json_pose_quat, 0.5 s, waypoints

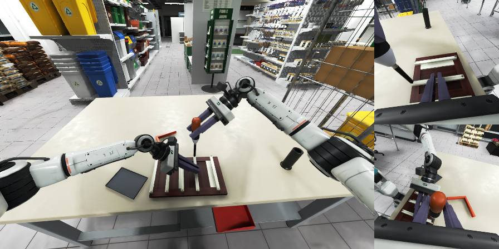R 544 -53 195, -13 75 -65, 99 17 0, 36. L 470 -67 38, -3 -74 -67, -100 3 0, 8. Base. Head -4 38. Camera 156 -6 536, 79 -6 -61, -7 -100 0
{"right": {"position": [0.544, -0.053, 0.195], "rotation": [0.319, -0.584, -0.696, -0.270], "gripper": 0.036}, "left": {"position": [0.470, -0.067, 0.038], "rotation": [0.294, 0.635, -0.656, 0.282], "gripper": 0.008}, "base": [0.000, 0.000, 0.000], "head": [-0.071, 0.662]}

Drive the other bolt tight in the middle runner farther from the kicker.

{"right": {"position": [0.546, -0.054, 0.195], "rotation": [0.320, -0.584, -0.695, -0.269], "gripper": 0.026}, "left": {"position": [0.469, -0.068, 0.037], "gripper": 0.009}}
